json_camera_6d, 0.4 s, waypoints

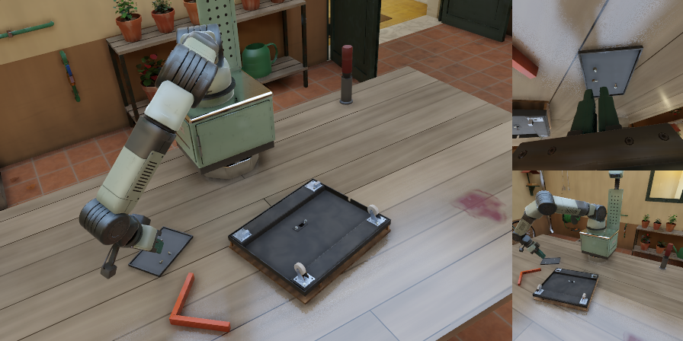R -239 179 1161, 25 36 90, -94 -13 32, 10. Camera 869, -9 -81 -58
{"arm": {"position": [-0.239, 0.179, 1.161], "rotation": [-0.231, 0.924, -0.304, -0.939, -0.131, 0.317], "gripper": 0.010}}

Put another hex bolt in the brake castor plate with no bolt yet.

{"arm": {"position": [-0.235, 0.213, 1.191], "rotation": [-0.144, 0.989, -0.043, -0.943, -0.124, 0.310], "gripper": 0.010}}
